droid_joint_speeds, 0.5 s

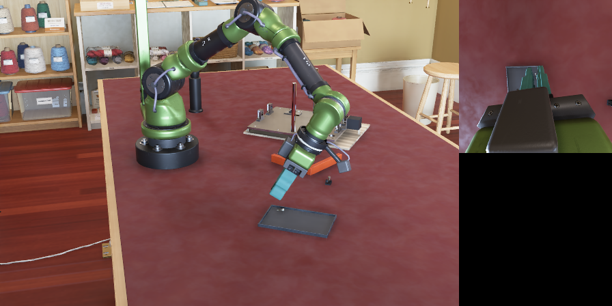R joints 36 51 -30 80 -146 -92 -11, 197 -376 51, -45 19 -88, 42 91 -2, 11. Camera -162 -1522 617, 20 91 -37, 98 -22 -1

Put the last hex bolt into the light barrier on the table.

[0.00, 0.06, -0.04, -0.04, 0.04, -0.03, -0.09, 0.88]
